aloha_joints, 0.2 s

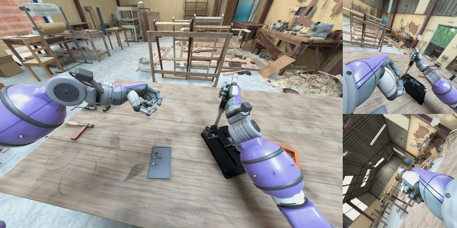R joints 54 25 -28 106 -26 -25 144, 649 -89 290, 64 76 13, 75 -65 13, 0, tips 54 100 78, 22 35 61, 5 32 59, -11 29 55. L joints 63 66 -26 128 93 -46 51, 447 102 287, -14 -81 -57, -98 21 -6, 4, tips 18 -33 106, 18 -62 108, 6 -43 74, -10 -40 66. Torso joints 389. Base. Head 10 42. Camera 181 15 515, 73 13 -67, 18 -98 0
[1.097, 1.156, -0.457, 2.232, 1.621, -0.795, 0.882, 0.05, 0.018, -0.033, 0.106, 0.018, -0.062, 0.108, 0.006, -0.043, 0.074, -0.010, -0.040, 0.066, 0.949, 0.440, -0.490, 1.847, -0.446, -0.434, 2.513, 0.00, 0.054, 0.100, 0.078, 0.022, 0.035, 0.061, 0.005, 0.032, 0.059, -0.011, 0.029, 0.055, 0.389, 0.000, 0.000, 0.000, 0.178, 0.734]

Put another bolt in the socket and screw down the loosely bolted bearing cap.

[1.100, 1.154, -0.458, 2.230, 1.620, -0.797, 0.883, 0.05, 0.018, -0.033, 0.106, 0.018, -0.061, 0.108, 0.006, -0.043, 0.073, -0.010, -0.041, 0.066, 0.934, 0.426, -0.476, 1.837, -0.465, -0.416, 2.520, 0.00, 0.054, 0.100, 0.078, 0.022, 0.038, 0.060, 0.005, 0.036, 0.056, -0.011, 0.032, 0.053, 0.389, 0.000, 0.000, 0.000, 0.177, 0.734]
